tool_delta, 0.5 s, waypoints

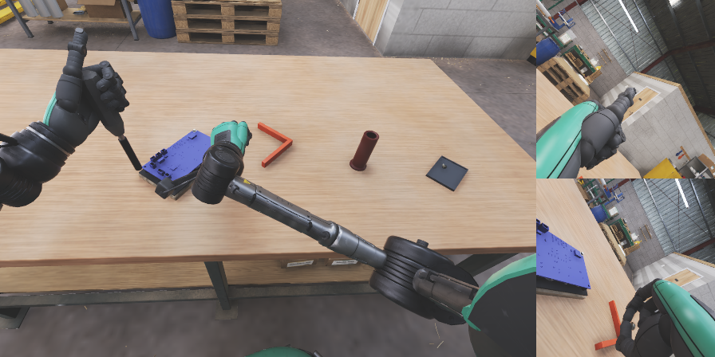R -53 403 418, 28 83 48, -28 -40 87, 0, tips 18 41 105, 19 55 107, 6 45 63, -10 43 56, -22 42 51. L -204 204 373, 91 -16 38, 41 17 -90, 0, tips 67 -95 80, 22 -40 75, 5 -35 70, -11 -33 68, -29 -43 74. Base. Head -18 42. Camera 517, 3 76 65, 100 -4 0

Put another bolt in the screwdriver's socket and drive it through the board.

R515501490486487477500t501510495i503486488m500500501r500500500l501499501 L501500500500499500501t498499500i500500498m500498496r500499496l500500499
